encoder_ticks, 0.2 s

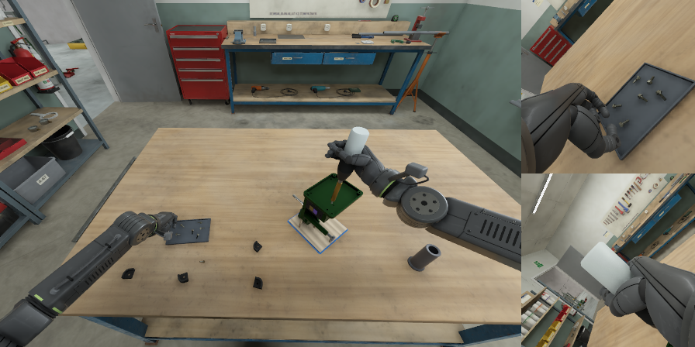R joints 53 75 -69 126 132 19 33, 515 -163 391, 32 95 6, 95 -32 3, 0, tips 15 44 98, 17 46 104, 4 37 100, -11 41 102, -24 62 92. L joints 13 48 -30 96 34 -50 26, 511 310 33, -1 -2 -100, -100 7 1, 5, tips 15 -27 91, 15 -52 91, 6 -37 62, -8 -34 55, -18 -33 50. Torso joints 762. Base. Camera 136 0 677, 72 0 -69, 0 -100 0
2656,2906,1261,3487,3553,2267,2421,0,15,44,98,17,46,104,4,37,100,-11,41,102,-24,62,92,2197,2598,1710,3139,2436,1477,2347,5,15,-27,91,15,-52,91,6,-37,62,-8,-34,55,-18,-33,50,762,0,0,2048

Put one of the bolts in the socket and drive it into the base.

2642,2910,1263,3471,3530,2261,2428,0,22,72,75,16,19,88,4,37,99,-10,40,102,-24,62,92,2195,2595,1708,3136,2416,1480,2349,5,15,-27,91,15,-52,91,6,-36,62,-8,-34,55,-18,-33,50,762,0,0,2048
